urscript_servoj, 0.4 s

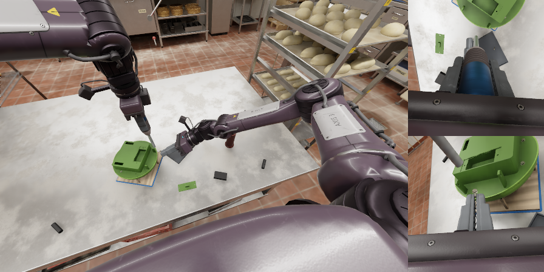R joints 81 37 -123 91 7 30 -87, 486 34 125, 0 92 -39, 89 -18 -42, 2. L joints 128 15 -119 93 -70 36 75, 497 60 311, 0 0 -100, 100 1 0, 34. Torso joints 733. Base. Head -18 53. Camera 127 -24 675, 57 -19 -80, -31 -95 0
servoj([1.4147, 0.6474, -2.1415, 1.5805, 0.1148, 0.5192, -1.5157]) # right
rq_move(251) # right
servoj([2.2423, 0.2663, -2.0810, 1.6247, -1.2248, 0.6212, 1.3053]) # left
rq_move(176) # left
set_torso([0.733])
set_base([0.000, 0.000, 0.0000])
set_head([-0.3166, 0.9242])

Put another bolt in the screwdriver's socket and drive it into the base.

servoj([1.3541, 0.6400, -2.1781, 1.5788, 0.3455, 0.5659, -1.9237]) # right
rq_move(255) # right
servoj([2.2406, 0.2672, -2.0792, 1.6265, -1.2249, 0.6205, 1.3062]) # left
rq_move(254) # left
set_base([0.000, 0.000, 0.0003])
